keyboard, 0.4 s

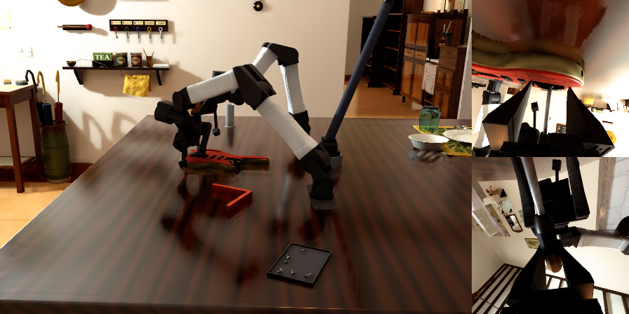R -137 326 1642, -43 -5 -90, 90 -4 -42, 27. L -141 465 1594, 22 66 72, -95 -1 30, 66. Camera 1262, 0 28 96, 100 -1 0

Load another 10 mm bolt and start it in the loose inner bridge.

R> x11
